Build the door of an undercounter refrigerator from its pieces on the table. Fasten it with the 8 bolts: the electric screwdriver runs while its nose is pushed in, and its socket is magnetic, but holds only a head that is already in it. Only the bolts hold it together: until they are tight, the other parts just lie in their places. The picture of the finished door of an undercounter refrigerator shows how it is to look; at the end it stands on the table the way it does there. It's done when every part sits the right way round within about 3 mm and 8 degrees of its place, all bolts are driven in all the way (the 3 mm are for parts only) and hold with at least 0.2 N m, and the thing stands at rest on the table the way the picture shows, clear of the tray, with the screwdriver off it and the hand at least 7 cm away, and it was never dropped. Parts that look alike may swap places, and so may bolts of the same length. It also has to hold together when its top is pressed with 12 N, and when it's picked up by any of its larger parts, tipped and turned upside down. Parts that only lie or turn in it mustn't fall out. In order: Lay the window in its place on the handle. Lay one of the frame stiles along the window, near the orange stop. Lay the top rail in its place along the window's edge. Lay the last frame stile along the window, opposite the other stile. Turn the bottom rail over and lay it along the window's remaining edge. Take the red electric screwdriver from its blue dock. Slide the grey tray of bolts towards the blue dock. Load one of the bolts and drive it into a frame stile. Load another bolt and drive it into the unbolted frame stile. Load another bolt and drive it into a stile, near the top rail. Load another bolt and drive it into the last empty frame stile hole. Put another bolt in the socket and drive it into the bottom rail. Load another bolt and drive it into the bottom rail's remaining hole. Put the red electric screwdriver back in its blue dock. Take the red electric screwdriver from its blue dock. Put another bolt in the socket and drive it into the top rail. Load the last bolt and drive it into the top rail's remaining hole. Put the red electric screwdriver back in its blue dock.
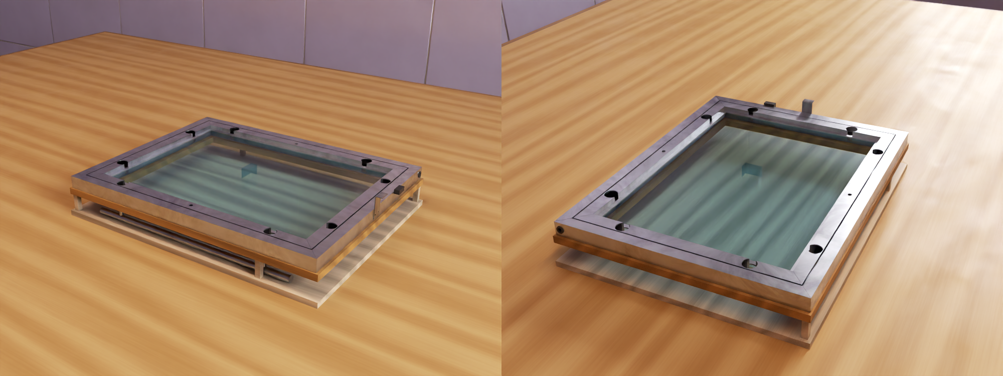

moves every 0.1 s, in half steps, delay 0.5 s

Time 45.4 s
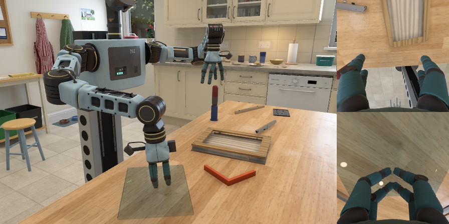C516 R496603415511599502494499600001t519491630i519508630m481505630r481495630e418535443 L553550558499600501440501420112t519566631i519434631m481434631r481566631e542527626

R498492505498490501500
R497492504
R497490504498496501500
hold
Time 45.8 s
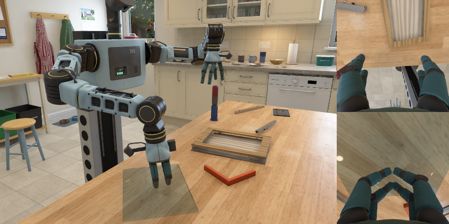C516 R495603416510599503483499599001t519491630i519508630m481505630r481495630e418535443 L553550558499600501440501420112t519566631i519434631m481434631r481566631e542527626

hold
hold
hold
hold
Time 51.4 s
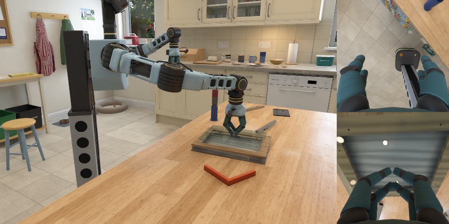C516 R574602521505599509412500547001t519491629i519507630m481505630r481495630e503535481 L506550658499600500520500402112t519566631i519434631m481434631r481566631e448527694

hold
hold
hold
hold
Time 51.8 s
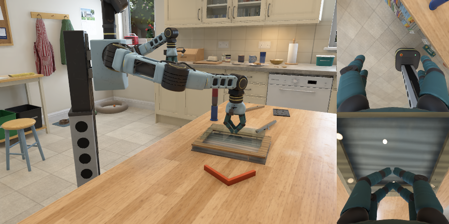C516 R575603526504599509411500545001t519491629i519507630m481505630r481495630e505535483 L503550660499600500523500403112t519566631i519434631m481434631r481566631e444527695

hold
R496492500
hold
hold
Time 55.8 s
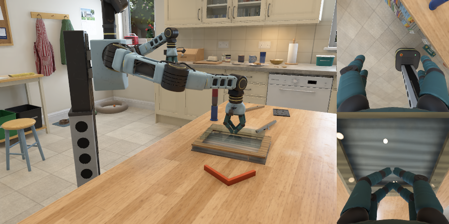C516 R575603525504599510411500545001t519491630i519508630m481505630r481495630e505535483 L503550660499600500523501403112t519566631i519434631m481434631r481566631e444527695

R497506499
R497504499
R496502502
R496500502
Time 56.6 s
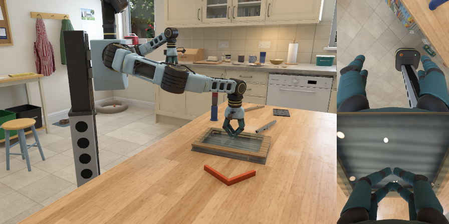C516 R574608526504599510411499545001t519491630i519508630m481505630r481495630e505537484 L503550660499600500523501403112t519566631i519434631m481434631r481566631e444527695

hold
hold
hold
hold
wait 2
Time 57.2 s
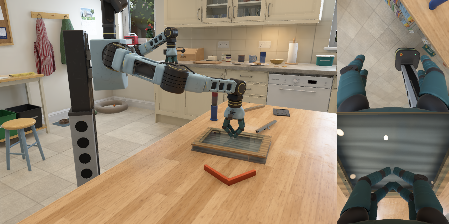C516 R574608526504600509411500545000t519491630i519507630m481505630r481495630e505537484 L503550660499600500523501403112t519566631i519434631m481434631r481566631e444527695

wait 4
Ri501461467
Ri501461467
Ri501461467
Ri501461467
Ri501461467
Ri501461467
Ri501461467
Ri501461467
Ri501461467
Ri501461467
Ri501461467
Ri501461467
Ri501461467
Ri501461467
Ri501461467
Ri501461467
R496504502t500520489i501470479m500471479r500529479
R496504500t500506497i500490495m500491495r500509495
R496502500t500499500i500501500m500501500r500499500
R497500499t500497500i500504500m500503500r500497500
R497498499t500495500i500506500m500506500r500494500
R497496499t500489500i500512500m500513500r500487500
R497494499502500499500t500487501i500512501
R497492499t500494501i500508501m500510501
R497492499i500503501r500495501
Rt500502500
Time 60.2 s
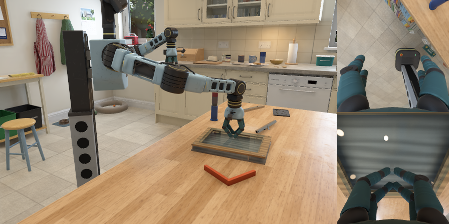C516 R574608526504600509411500545005t519488630i519509630m481507630r481493630e505537484 L503550660499600500523500403112t519566631i519434631m481434631r481566631e444527695

hold
Rt500501500r500499500
hold
hold
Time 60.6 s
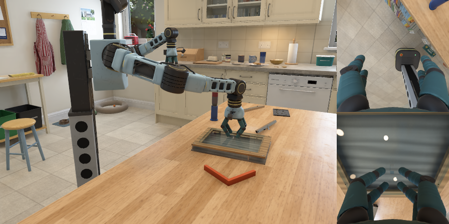C516 R574607526504599509411500545028t519477631i519520630m481518631r481482630e505537484 L503550660499600500523500403112t519566631i519434631m481434631r481566631e444527695

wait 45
R497496499
R498478501
R500456500
R498444501
R497444499
R496460497
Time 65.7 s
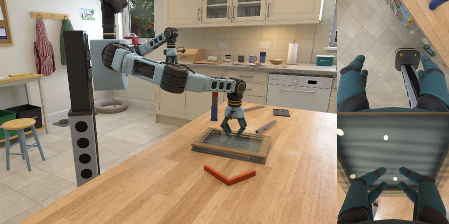C516 R574607526504599510411500545026t519479631i519521631m481521631r481479631e505537483 L503550660499600500523500403112t519566631i519434631m481434631r481566631e444527695

hold
hold
R498498501
hold
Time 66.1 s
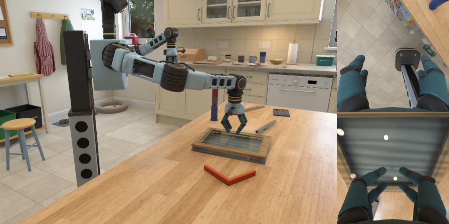C516 R574601526505599510411500545026t519479631i519521631m481521631r481479631e505535482 L503550660499600500523500403112t519566631i519434631m481434631r481566631e444527695

hold
Rt500499500i500501500m500502500r500499500
Rt500490503i500510503m500511503r500490503
Rt500474504i500526504m500526504r500474504
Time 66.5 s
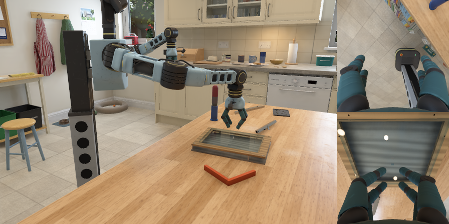C516 R574596526505599510411500545026t519479631i519521631m481521631r481479631e505533481 L503550660499600500523500403112t519566631i519434631m481434631r481566631e444527695

Rt500464501i500538501m500538501r500462501
Rt500466497i500537497m500536497r500463497
Rt500478496i500525496m500525496r500475496
hold
Rt500496499
hold
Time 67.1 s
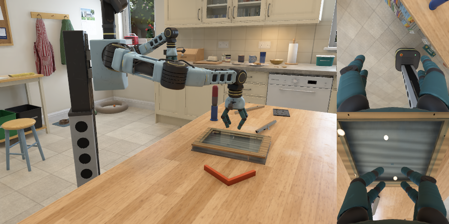C516 R574596526504599510411500545044t519469634i519529634m481530634r481471634e505533482 L503550660499600500523500403112t519566631i519434631m481434631r481566631e444527695

hold
R497498499t500503500i500497500m500497500r500503500
R489496483497502499500t500512500i500488500m500488500r500512500
R480494463497506499500t500512500
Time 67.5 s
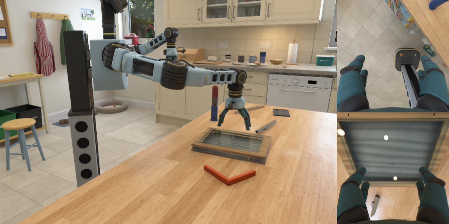C516 R574596526504599510411500545112t519436631i519564632m481564632r481436632e505533482 L503550660499600500523500403112t519566631i519434631m481434631r481566631e444527695

R464492431495512498500t500511500i500489500m500490500r500511500
R451490404495516498500t500511499i500490499m500490499r500510499
R443486383494520496500t500512495i500489499m500490499r500510499
R438484374492520497500t500512490i500489494m500490496r500511494
R436482373492522497500t500518483i500488488m500489489r500512488
R437478375490522498500t500514485i500484482m500483482r500517482
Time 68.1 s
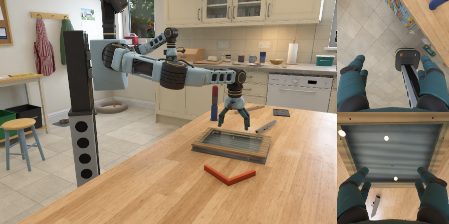C516 R573596523505600509411501546097t519444631i519557632m481557632r481443632e503533479 L503550660499600500523500403112t519566631i519434631m481434631r481566631e444527695

R435478376490522498500t500505493i500487485m500485484
R434478374491520500500t500502496i500495493m500495493r500505493
R433482372493520499500t500501499i500497496m500496495r500503496
R434484374492520497500t500505498i500497500m500497500r500503500
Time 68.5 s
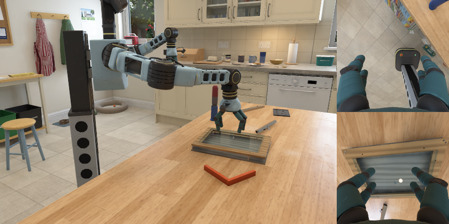C516 R565594505508600504417504555070t519458627i519545630m481546631r481455630e492530466 L503550660499600500523500403112t519566631i519434631m481434631r481566631e444527695

R434484374492522497500t500508497i500489497m500489497r500511497
R437482375490522498500t500499500i500499499m500499499r500501499
R437480375490522498500t500497501
R439480376490520498500e430478490
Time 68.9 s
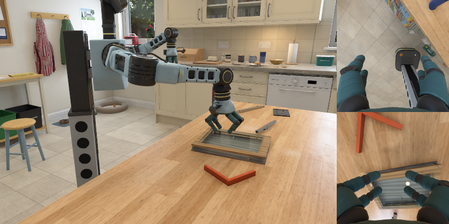C516 R554591484510599498424509565043t519470614i519530614m481530615r481470614e477525455 L503550660499600500523500403112t519566631i519434631m481434631r481566631e444527695

R438482374490522498500
R437484375492522497500
R437484375491522495500
R437482375489520496500e449486500
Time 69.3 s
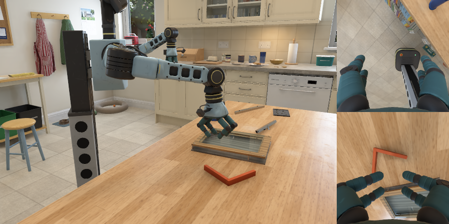C516 R543588462512599492433513573031t519476611i519524612m481524613r481476613e462519449 L503550660499600500523500403112t519566631i519434631m481434631r481566631e444527695

R438480377489520496500
R439480381490522498500
R437482381492522497500
R437484380491522495500
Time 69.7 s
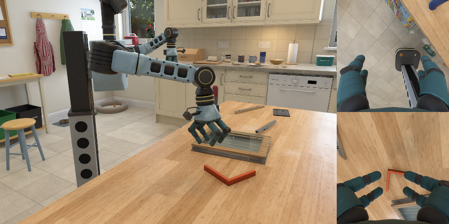C516 R533585440512598486443518580040t519472613i519528612m481528613r481472613e450515448 L503550660499600500523500403112t519566631i519434631m481434631r481566631e444528695

R438486379489520496500
R441484380489520496500e495506498
R451486399490518498500
R461488425493514499500
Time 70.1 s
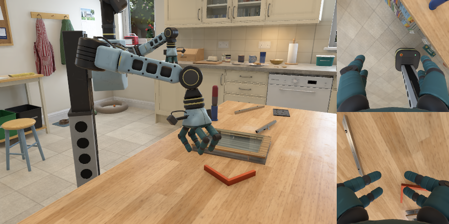C516 R523582418512597480454524586040t519472613i519528612m481528613r481472613e442512448 L503550660499600500523501403112t519566631i519434631m481434631r481566631e444528695

R477492458
R489494481
hold
hold
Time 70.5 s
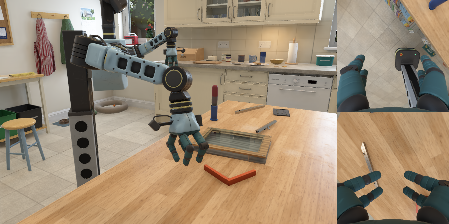C516 R513580397511596474465528589040t519472613i519528612m481528613r481472613e440512448 L503550660499600500523500403112t519566631i519434631m481434631r481566631e444527695

hold
R498498501499500498500
hold
hold
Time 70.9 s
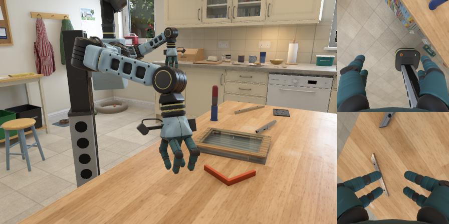C516 R508579387510595471471531591040t519472613i519528612m481528613r481472613e440512448 L503550660499600500523501403112t519566631i519434631m481434631r481566631e444527695

hold
B499499501
B494492506
B485480516
B476467525
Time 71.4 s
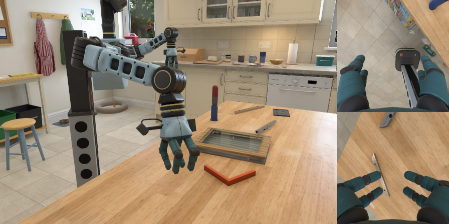C516 R508579387510595470471532590040t519472613i519528612m481528613r481472613e440512448 L503550660499600500523501403112t519566631i519434631m481434631r481566631e444527695

B470460531
B469459531
B473464528
B481474521
B490487511
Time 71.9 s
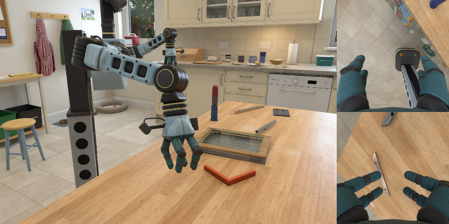C516 R510578386511595470469532590040t519472613i519528612m481528613r481472613e440512444 L500550659499600500525500403112t519566631i519434631m481434631r481566631e439527691

B493492507
B486486513
B474475524
B466466531
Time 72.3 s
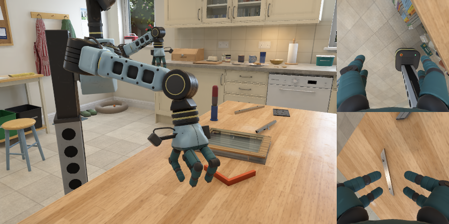C516 R517579373514595472462531587040t519472613i519528612m481528613r481472613e443512428 L483549644499600501534501406112t519566631i519434631m481434631r481566631e421527674

B464463532
B467467529
B475476523
B487487513
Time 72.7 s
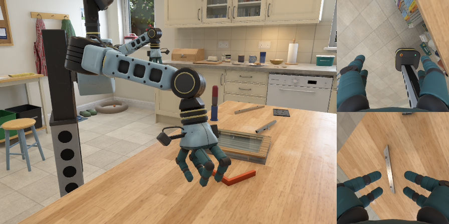C516 R522577373514595471458532585040t519472613i519528612m481528613r481472613e445512422 L478551643498600499537500407112t519566631i519434631m481434631r481566631e413527667

hold
hold
hold
hold
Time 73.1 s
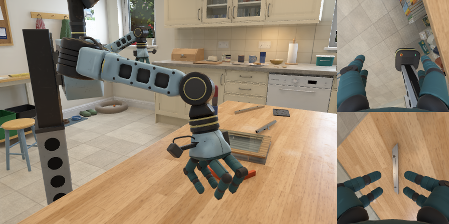C516 R527579362517595474451531581040t519472613i519528612m481528613r481472613e447512407 L459549627499600501545501411112t519566631i519434631m481434631r481566631e394527648

hold
hold
hold
hold
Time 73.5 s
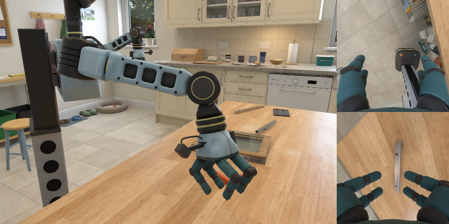C516 R530578363517595473449532580040t519472613i519528612m481528613r481472613e448512404 L456550626499600500547500412112t519566631i519434631m481434631r481566631e389527644

hold
hold
hold
hold
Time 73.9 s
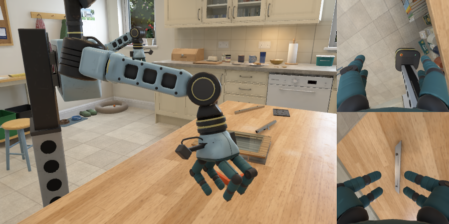C516 R530579362517595474449531580040t519472613i519528612m481528613r481472613e449512404 L456549625499600500547501412112t519566631i519434631m481434631r481566631e390527644

hold
R498504501 L496506502
R498516501e500518500 L496518502e500518500
R498534501e500538500 L498536501e502538499
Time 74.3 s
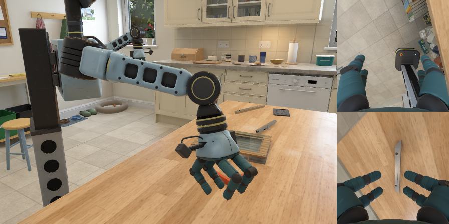C516 R530578362517595474449532580040t519472613i519528612m481528613r481472613e449512404 L456550625499600500547501412112t519566631i519434631m481434631r481566631e390527644

R496552502e500558500 L498554501e503558501
R498564501e500568500 L498564501e503568501
R498570501e500574500 L496572500e501574502
R498570501e500574500 L496572500e501574502
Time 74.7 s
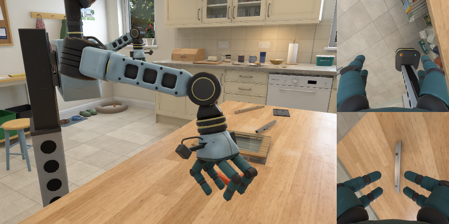C516 R530579362517595474449532580040t519472613i519528612m481528613r481472613e449512404 L456550625499600500547501412112t519566631i519434631m481434631r481566631e390527644

R496564502e501568502 L497566499e501566502
R496550502e501554502 L498552501e504554503
R498534501 L498534501
hold
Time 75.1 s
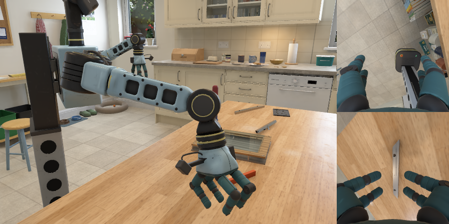C516 R530588362517595474449531580040t519472613i519528612m481528613r481472613e449520404 L456560626499600500547501412112t519566631i519434631m481434631r481566631e390535644

hold
hold
hold
hold
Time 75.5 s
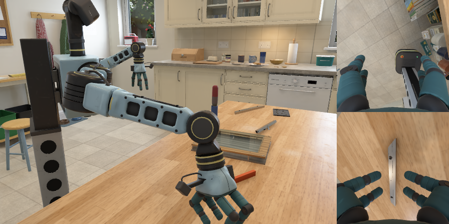C516 R530599362517595474449531580040t519472613i519528612m481528613r481472613e449532404 L456570625499600500547501412112t519566631i519434631m481434631r481566631e390547644

hold
hold
hold
hold
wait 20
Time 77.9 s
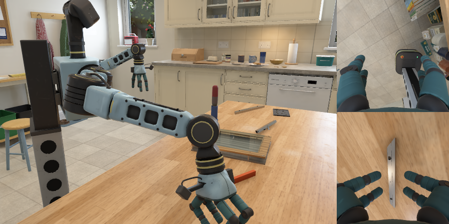C516 R530601362517595474449532580040t519472613i519528612m481528613r481472613e449534404 L456572625499600500547501412112t519566631i519434631m481434631r481566631e389548644

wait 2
R503502501t500502497i500498497m500498497r500502497
R518516505
R536534509t500502497i500497497m500498497r500502497
R555552513t500501499i500498499m500498499r500502499
R565562515500498500500t500506497i500491496m500491496r500509496
R567566514t500501500i500499500m500499500r500501500
R556562510i500501500
R540552505m500503501
R524542499
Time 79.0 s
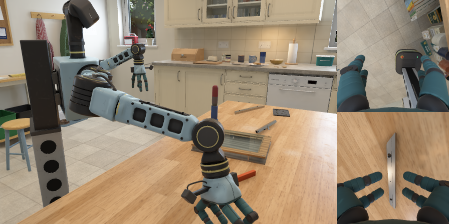C516 R534604363517595474449531580034t519475610i519525610m481526610r481475610e452535405 L456572625499600500547501412112t519566631i519434631m481434631r481566631e389548644

R513534496t500499500m500501500
R506526495r500499500
R503516496
hold
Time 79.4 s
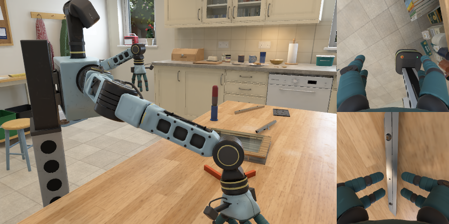C516 R545616365517595475448530580030t519476609i519523609m481523609r481477609e466539409 L456572625499600500547501412112t519566631i519434631m481434631r481566631e389548644

hold
Ri500501501
hold
Rm500502501
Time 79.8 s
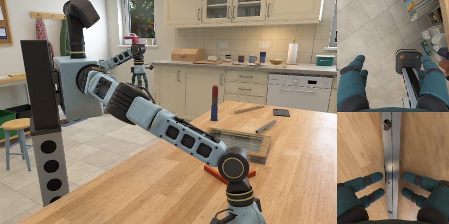C516 R548622365517595475448531580033t519475609i519524609m481524609r481476610e473542413 L456572625499600500547501412112t519566631i519434631m481434631r481566631e389548644

hold
Ri500502502
hold
Rm500502502
hold
Rm500503502
Ri500502503
hold
Ri500503503
Rt500505500i500495501m500496501r500504500
R499504498i500495500m500495500
Rt500505500i500495500m500495500r500504500
Rt500501499i500498499m500498499r500502499
Rt500504498i500495498m500495498r500506497
